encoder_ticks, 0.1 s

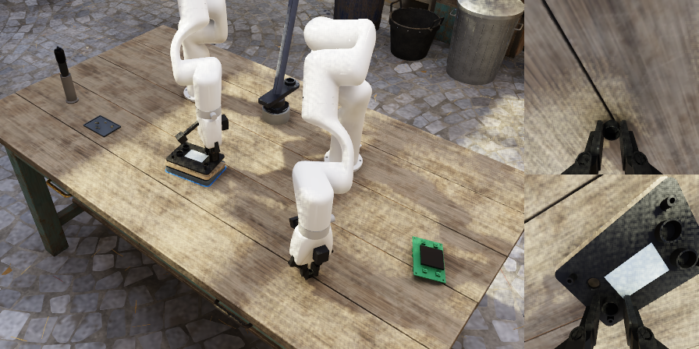R joints 38 13 12 129 -4 39 -101, 360 24 833, 0 0 -100, -45 -89 0, 30. L joints 2 25 -25 121 18 37 -153, 520 522 795, 0 0 -100, -89 46 0, 21. Camera 1283 988 1878, -59 -48 -65, -63 77 0
2483,2200,2180,3513,2001,2488,903,30,2073,2336,1762,3430,2253,2467,310,21

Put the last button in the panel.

2481,2187,2182,3510,2005,2502,900,30,2079,2322,1756,3432,2243,2478,318,10
